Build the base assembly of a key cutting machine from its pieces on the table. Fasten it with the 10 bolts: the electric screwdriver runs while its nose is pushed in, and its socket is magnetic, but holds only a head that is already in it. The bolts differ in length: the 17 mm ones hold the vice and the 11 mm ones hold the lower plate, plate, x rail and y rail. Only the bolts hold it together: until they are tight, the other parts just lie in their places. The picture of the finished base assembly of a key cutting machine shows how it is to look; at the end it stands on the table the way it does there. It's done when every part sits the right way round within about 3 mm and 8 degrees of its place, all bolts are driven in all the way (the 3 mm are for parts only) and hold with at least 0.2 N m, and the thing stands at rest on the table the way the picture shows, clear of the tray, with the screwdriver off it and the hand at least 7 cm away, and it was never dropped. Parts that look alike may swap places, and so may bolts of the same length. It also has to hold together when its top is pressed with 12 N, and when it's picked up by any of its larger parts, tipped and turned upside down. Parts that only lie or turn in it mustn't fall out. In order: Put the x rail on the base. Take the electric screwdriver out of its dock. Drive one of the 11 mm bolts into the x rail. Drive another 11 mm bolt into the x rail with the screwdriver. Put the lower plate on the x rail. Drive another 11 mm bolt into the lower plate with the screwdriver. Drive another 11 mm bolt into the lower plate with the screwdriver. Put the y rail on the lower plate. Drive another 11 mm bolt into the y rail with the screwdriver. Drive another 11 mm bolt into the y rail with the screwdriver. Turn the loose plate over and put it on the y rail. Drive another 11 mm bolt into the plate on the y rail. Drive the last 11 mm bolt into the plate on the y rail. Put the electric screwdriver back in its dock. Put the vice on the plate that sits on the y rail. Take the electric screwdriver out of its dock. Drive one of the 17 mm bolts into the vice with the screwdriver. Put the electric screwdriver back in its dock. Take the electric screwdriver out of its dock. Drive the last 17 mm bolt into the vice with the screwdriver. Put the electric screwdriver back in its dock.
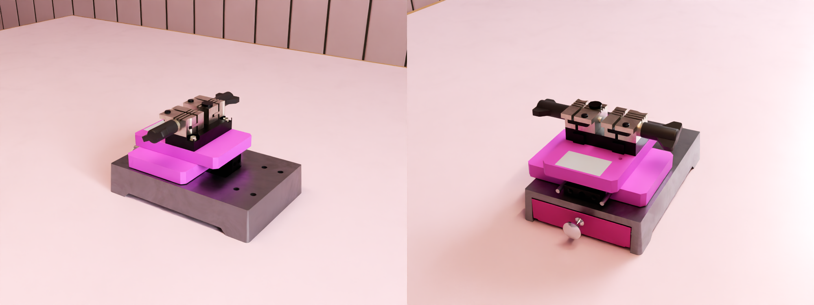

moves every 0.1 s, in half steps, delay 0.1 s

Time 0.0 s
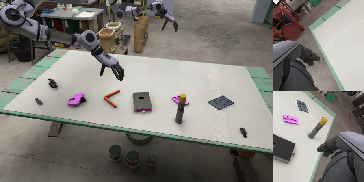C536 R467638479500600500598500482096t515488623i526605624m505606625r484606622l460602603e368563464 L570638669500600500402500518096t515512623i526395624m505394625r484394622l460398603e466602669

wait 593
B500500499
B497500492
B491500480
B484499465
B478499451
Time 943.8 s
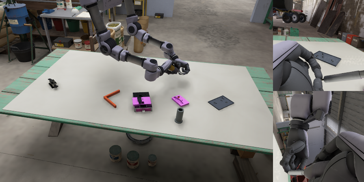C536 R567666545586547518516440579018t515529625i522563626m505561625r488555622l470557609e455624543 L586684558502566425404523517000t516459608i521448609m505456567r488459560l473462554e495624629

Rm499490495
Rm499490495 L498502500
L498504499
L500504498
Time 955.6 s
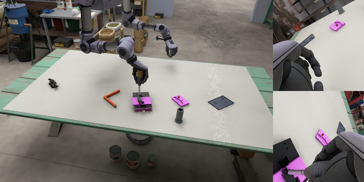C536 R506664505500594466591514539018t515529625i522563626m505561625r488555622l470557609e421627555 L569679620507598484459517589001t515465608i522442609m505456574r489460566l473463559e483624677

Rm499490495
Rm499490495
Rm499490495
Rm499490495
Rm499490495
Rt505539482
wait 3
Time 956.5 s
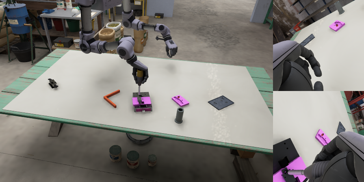C536 R506664505500594466591514539018t515529625i522563626m505561625r488555622l470557609e421627555 L569679620507598484459517589001t515465608i522442609m505456574r489460566l473463559e483624677

hold
hold
hold
hold
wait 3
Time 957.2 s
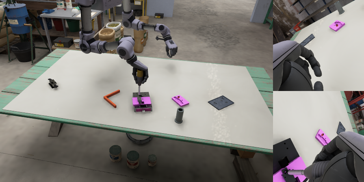C536 R506664505500594466591514539018t515529625i522563626m505561625r488555622l470557609e421627555 L569679620507598484459517589001t515465608i522442609m505456574r489460566l473463559e483624677

hold
hold
Rt506539482
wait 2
Rm499490496
Rm499490496
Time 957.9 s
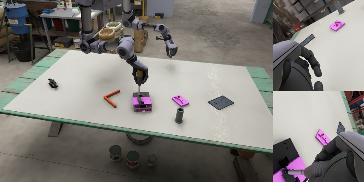C536 R506664505500594466591514539018t516529625i522563626m505561625r488555622l470557609e421627555 L569679620507598484459517589001t515465608i522442609m505456574r489460566l473463559e483624677

Rm499490496
hold
Rm499490495
Rm499490495
Rm499490495
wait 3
Rt505539482
hold
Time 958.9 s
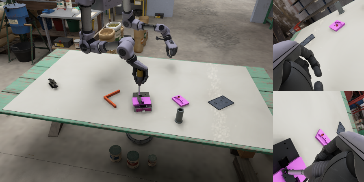C536 R506664505500594466591514539018t516529625i522563626m505561625r488555622l470557609e421627555 L569679620507598484459517589001t515465608i522442609m505456574r489460566l473463559e483624677

hold
hold
hold
hold
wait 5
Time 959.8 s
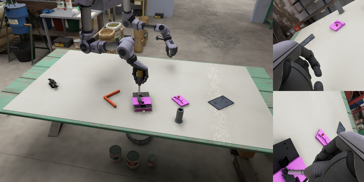C536 R506664505500594466591514539018t516529625i522563626m505561625r488555622l470557609e421627555 L569679620507598484459517589001t515465608i522442609m505456574r489460566l473463559e483624677

hold
Rt504539482
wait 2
Rm499490495
Rm499490495
